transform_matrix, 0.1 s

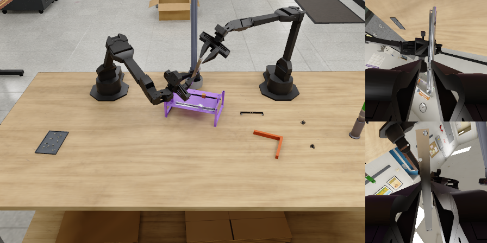R 335 -14 258, -63 76 16, -63 -62 47, 14. L 298 25 314, 61 -63 -48, 48 78 -40, 16. Camera 1519 -42 956, -78 -1 -63, -1 100 -1
right matrix: -0.451 -0.630 -0.632 0.335 -0.196 -0.622 0.758 -0.014 -0.871 0.466 0.157 0.258; gripper: 0.014
left matrix: -0.625 0.483 0.613 0.298 -0.010 0.780 -0.625 0.025 -0.781 -0.397 -0.483 0.314; gripper: 0.016

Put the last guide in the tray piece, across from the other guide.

right matrix: -0.451 -0.630 -0.632 0.335 -0.196 -0.622 0.759 -0.014 -0.871 0.466 0.157 0.257; gripper: 0.004
left matrix: -0.635 0.469 0.614 0.311 -0.018 0.785 -0.619 0.022 -0.773 -0.404 -0.490 0.303
